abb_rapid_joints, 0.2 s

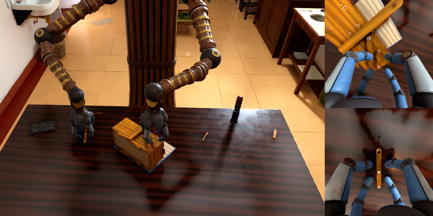R joints 67 68 -118 97 62 -67 -12, 582 -388 778, 0 0 -100, 60 80 0, 57, tips 0 -38 179, 38 0 179, 0 38 179, -39 0 179. L joints 17 64 -75 71 61 -94 18, 776 30 964, -2 0 -100, -85 53 2, 54, tips 0 37 179, 37 0 179, 0 -37 179, -37 0 179. Torso joints 454. Base. Camera 1720 48 1982, -75 2 -66, 1 100 2
T_ROB_R: MoveAbsJ [67.3,67.6,-118.2,96.6,61.9,-66.9,-12.0], vmax, fine, tool0;
T_ROB_R: g_MoveTo 57.0;
T_ROB_R: Set_thumb [0.0,-38.5,178.7];
T_ROB_R: Set_index [38.3,0.2,178.8];
T_ROB_R: Set_middle [-0.3,38.2,179.0];
T_ROB_R: Set_ring [-38.8,0.0,178.8];
T_ROB_L: MoveAbsJ [17.1,63.5,-75.2,70.9,60.9,-94.5,17.6], vmax, fine, tool0;
T_ROB_L: g_MoveTo 54.0;
T_ROB_L: Set_thumb [0.0,36.9,178.9];
T_ROB_L: Set_index [36.7,0.1,178.7];
T_ROB_L: Set_middle [-0.1,-36.7,178.8];
T_ROB_L: Set_ring [-37.2,0.2,179.1];
Set_torso [454.1];
Set_base [0.0,0.0,0.0];

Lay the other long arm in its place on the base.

T_ROB_R: MoveAbsJ [67.2,67.4,-118.2,96.2,61.8,-66.7,-12.1], vmax, fine, tool0;
T_ROB_R: g_MoveTo 50.3;
T_ROB_R: Set_thumb [0.0,-33.5,178.7];
T_ROB_R: Set_index [33.3,0.1,178.8];
T_ROB_R: Set_middle [-0.4,33.0,178.9];
T_ROB_R: Set_ring [-33.8,0.0,178.8];
T_ROB_L: MoveAbsJ [17.0,63.5,-75.2,70.8,60.9,-94.5,17.6], vmax, fine, tool0;
T_ROB_L: g_MoveTo 53.9;
T_ROB_L: Set_thumb [0.0,36.5,178.9];
T_ROB_L: Set_index [36.9,0.1,178.6];
T_ROB_L: Set_middle [-0.1,-36.9,178.7];
T_ROB_L: Set_ring [-37.3,0.2,178.3];
